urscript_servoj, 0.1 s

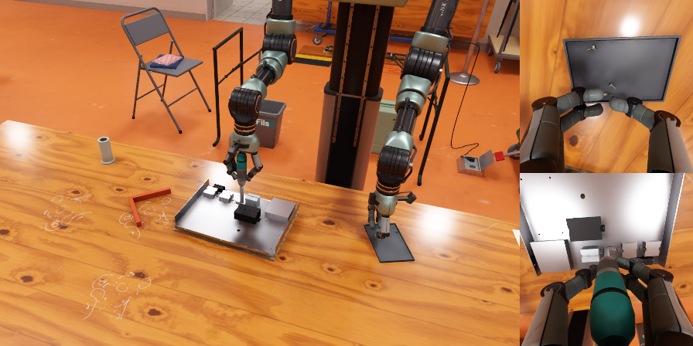R joints 3 -2 84 -4 -85 94, 438 -233 122, 2 -3 -100, -6 -100 3, 18, tips 0 -18 145, 12 20 146, -12 16 146. L joints 12 -7 54 -7 -66 -156, 441 172 27, 0 0 -100, 94 33 0, 7, tips 0 12 130, 12 -11 131, -12 -11 131. Torso joints 932. Base. Camera 1380 127 827, -78 -26 -57, -32 95 2
servoj([0.0564, -0.0307, 1.4602, -0.0646, -1.4900, 1.6406]) # right
rq_move(218) # right
set_thumb([0.000, -0.018, 0.145]) # right
set_index([0.012, 0.020, 0.146]) # right
set_middle([-0.012, 0.016, 0.146]) # right
servoj([0.2101, -0.1243, 0.9388, -0.1298, -1.1525, -2.7249]) # left
rq_move(242) # left
set_thumb([0.000, 0.012, 0.130]) # left
set_index([0.012, -0.011, 0.131]) # left
set_middle([-0.012, -0.011, 0.131]) # left
set_torso([0.932])
set_base([0.000, 0.000, 0.0000])

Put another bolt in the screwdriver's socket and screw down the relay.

servoj([0.0567, -0.0290, 1.4441, -0.0603, -1.4798, 1.6412]) # right
rq_move(247) # right
set_thumb([0.000, 0.006, 0.134]) # right
set_index([0.012, -0.005, 0.135]) # right
set_middle([-0.012, 0.001, 0.140]) # right
servoj([0.2114, -0.1249, 0.9379, -0.1309, -1.1534, -2.7243]) # left
rq_move(241) # left
set_middle([-0.012, -0.012, 0.131]) # left
set_base([0.000, 0.000, -0.0001])
